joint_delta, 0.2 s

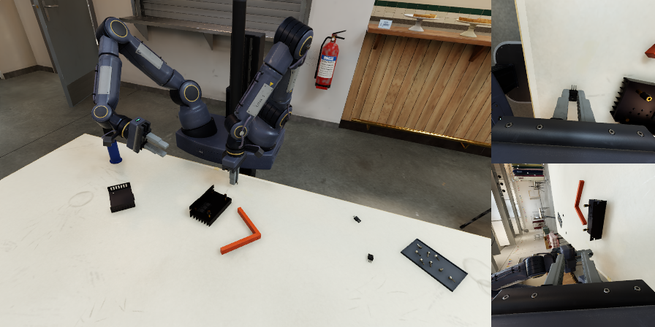R joints 31 33 24 109 44 59 -38, 430 -83 931, 0 94 -34, 0 -34 -94, 28. L joints -18 28 -2 132 -36 32 -45, 319 132 790, 0 0 -100, 100 -8 0, 13. Torso joints 430. Base. Camera 1065 396 1420, -78 -23 -57, -33 94 6

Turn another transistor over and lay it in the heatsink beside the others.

L506465522492529544476495
